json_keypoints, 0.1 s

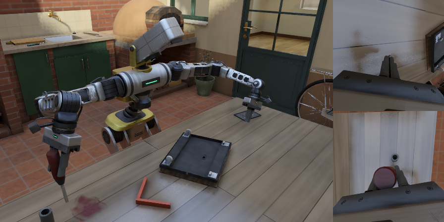R 399 -613 246, 8 -36 -93, -97 -25 1, 35. L 433 436 62, 8 -45 -89, -24 -87 42, 2. Base. Camera 1088 -810 748, -66 62 -43, 68 73 1
{"right": {"points": [389.0, -569.9, 358.2, 425.1, -605.9, 246.1, 372.0, -619.7, 246.8]}, "left": {"points": [422.9, 489.9, 168.3, 430.3, 426.1, 66.4, 435.6, 445.0, 57.3]}, "base": [0.0, 0.0, 0.000]}

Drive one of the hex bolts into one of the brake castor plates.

{"right": {"points": [401.2, -529.2, 360.3, 434.5, -554.6, 245.6, 392.9, -571.4, 246.0]}, "left": {"points": [422.7, 456.9, 167.7, 430.1, 379.9, 75.5, 440.8, 394.2, 66.5]}, "base": [-0.1, 0.0, 0.000]}
